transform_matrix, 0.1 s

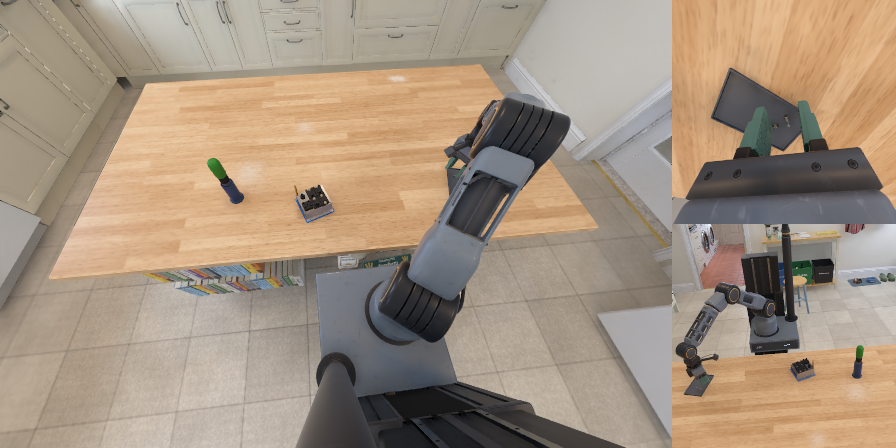R 482 -307 64, -7 15 -99, 88 48 1, 35. Base. Camera 4 159 654, 47 -5 -88, -11 -99 0
matrix: -0.472 0.879 -0.070 0.482 0.866 0.477 0.150 -0.307 0.165 0.010 -0.986 0.064; gripper: 0.035
base: 0.000 0.000 0.000

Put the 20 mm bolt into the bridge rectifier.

matrix: -0.482 0.873 -0.073 0.484 0.861 0.487 0.143 -0.316 0.161 0.007 -0.987 0.054
